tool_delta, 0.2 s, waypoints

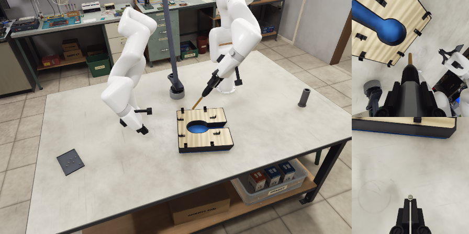R -210 819 890, 45 89 6, 14 0 -99, 2. L 148 608 976, -57 82 -1, -63 -45 -64, 29. Camera 923, -4 64 77, 100 6 0

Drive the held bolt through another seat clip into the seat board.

R500500500500500500498 L488572571492498496472
